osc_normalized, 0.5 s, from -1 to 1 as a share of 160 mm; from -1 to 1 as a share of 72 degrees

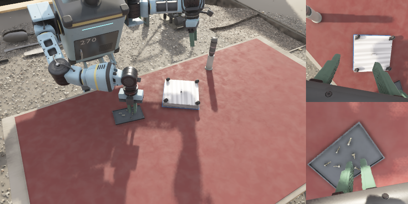R 581 0 42, 2 1 -100, 58 82 1, 15. L 488 400 272, 20 6 -98, 69 -71 10, 66. Base. Camera 1362 -310 909, -63 34 -70, 47 88 1

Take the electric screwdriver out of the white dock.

[-0.002, 0.000, -0.043, -0.004, 0.001, 0.007, 0.78, -0.198, 0.711, 0.035, -0.043, 0.095, 0.109, -0.19, 0.000, 0.000, 0.000]
